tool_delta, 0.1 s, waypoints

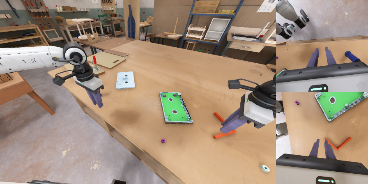R 371 376 184, 0 100 0, 68 0 74, 23. L -211 376 314, 0 100 0, -85 0 53, 29. Base. Camera 514, 0 68 73, 100 0 0

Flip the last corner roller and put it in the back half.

R478497499500499505500 L483488500500499505500 B500500368
